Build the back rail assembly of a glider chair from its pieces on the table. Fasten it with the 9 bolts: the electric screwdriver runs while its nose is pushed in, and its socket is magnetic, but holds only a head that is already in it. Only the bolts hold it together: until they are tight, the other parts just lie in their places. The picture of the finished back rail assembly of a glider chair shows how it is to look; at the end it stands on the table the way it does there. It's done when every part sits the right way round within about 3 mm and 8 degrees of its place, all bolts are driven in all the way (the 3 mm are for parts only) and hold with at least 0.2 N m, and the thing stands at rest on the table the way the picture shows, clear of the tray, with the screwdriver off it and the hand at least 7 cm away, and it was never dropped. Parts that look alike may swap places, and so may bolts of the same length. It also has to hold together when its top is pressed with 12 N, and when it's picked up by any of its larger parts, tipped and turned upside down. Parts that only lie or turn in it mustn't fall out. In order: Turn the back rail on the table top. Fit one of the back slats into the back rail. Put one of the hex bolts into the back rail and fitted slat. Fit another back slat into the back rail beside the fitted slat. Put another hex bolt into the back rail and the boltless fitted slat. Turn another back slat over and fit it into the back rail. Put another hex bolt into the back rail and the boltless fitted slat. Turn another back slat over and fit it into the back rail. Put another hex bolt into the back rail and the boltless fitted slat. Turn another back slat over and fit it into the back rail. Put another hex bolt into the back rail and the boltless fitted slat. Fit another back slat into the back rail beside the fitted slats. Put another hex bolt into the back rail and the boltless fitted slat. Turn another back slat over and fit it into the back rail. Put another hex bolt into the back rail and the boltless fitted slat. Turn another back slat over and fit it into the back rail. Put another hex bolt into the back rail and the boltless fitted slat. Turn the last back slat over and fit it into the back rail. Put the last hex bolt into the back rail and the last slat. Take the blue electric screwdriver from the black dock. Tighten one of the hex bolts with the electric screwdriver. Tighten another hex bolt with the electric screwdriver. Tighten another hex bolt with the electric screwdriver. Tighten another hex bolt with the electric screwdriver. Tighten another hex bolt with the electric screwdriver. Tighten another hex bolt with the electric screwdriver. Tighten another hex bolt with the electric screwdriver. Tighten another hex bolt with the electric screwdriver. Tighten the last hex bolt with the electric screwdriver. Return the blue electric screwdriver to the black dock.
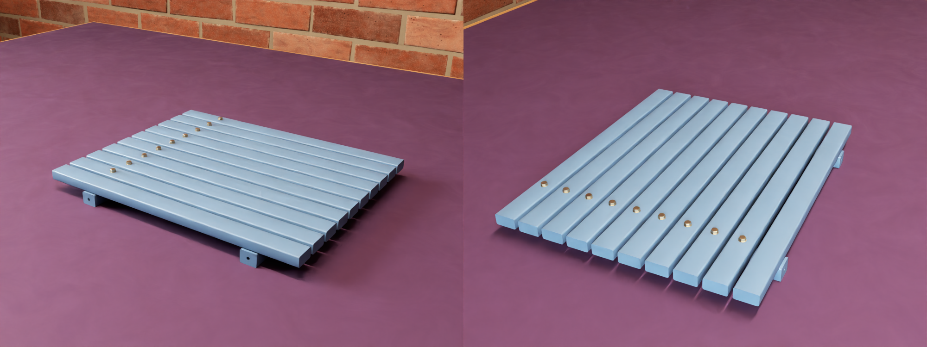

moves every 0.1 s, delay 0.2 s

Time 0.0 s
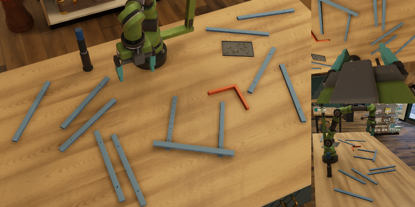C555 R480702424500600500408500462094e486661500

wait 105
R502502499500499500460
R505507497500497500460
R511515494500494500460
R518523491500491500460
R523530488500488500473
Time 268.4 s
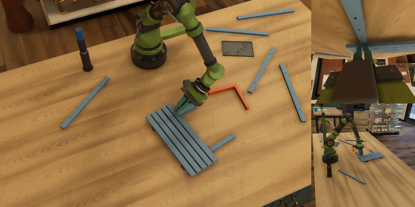C555 R517781440439574471554512417012e513675481

hold
hold
hold
hold
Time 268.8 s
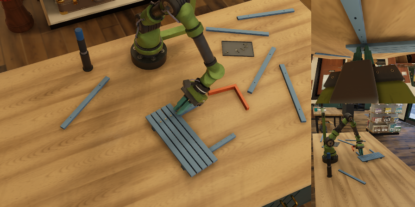C555 R517781440439574471554512417012e513675481

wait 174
R500498500
R500494500500500500526
R496490499501503499500
R490486498501507498500
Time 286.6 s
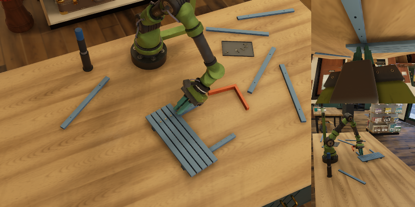C555 R518779440439574471554512417012e513675481

R480485497501513497500
R470487497502520495500e477493500
R463491497502526493500
R458494497502529492500
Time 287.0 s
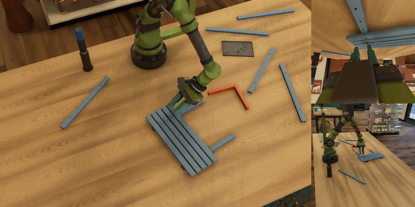C555 R509773439439578485537511408038e506671483

R455496497501531492500
R455496496499531492500
R454496496498531492500
R454497495497531492500
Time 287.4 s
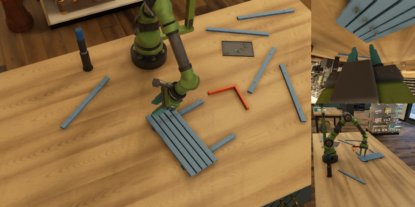C555 R490771437449585512493510401038e494670482

R454499495496531493500
R453501495496532493500
R453501495495532494500
R452500494493531495500
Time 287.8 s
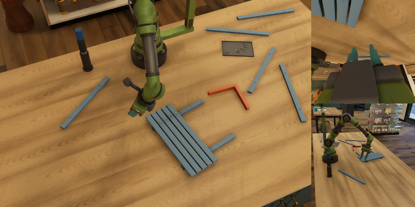C555 R469770435470591528448509415038e483670480

R452500494492531496500
R453501495492532496500
R455501496492532497500
R456500496492531498500
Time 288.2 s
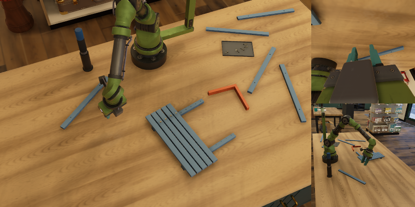C555 R448771432491596527414506449038e471673479

R456501496491532500500
R455502496491532501500
R455503496492532502500
R455504496492532503500e489510494
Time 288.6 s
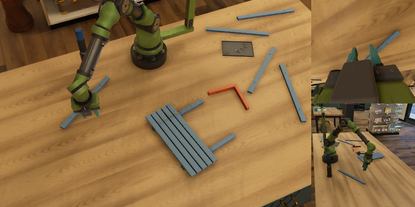C555 R428771430503599516400504496038e462677479

R457506496492530504500
R461509496493527504500e491512491
R469512497495521503500
R480514496497513503500e496512490
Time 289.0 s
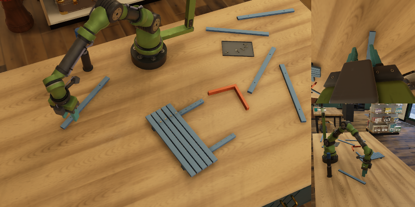C555 R408774429503600503409501542038e456682476

R489512498498507502500
R497509499
R500506500
hold
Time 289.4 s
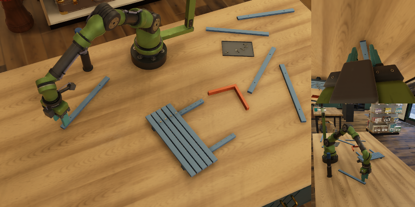C555 R402779428500600500416501554038e455686473

hold
hold
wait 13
R500503500
R500507500
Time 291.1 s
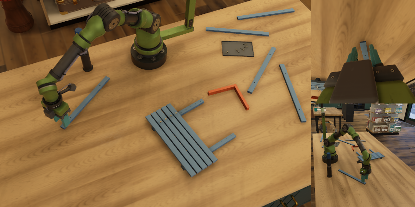C555 R403780428500600500415501553038e455686473

R499511500
R499515500
R500516500
R500512500
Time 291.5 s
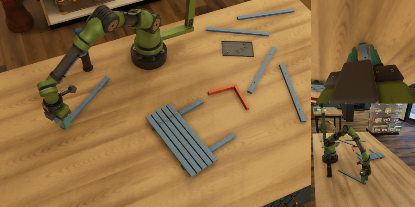C555 R402784428500600500415501553038e454688472

R500507500
hold
hold
R500500500500500500497
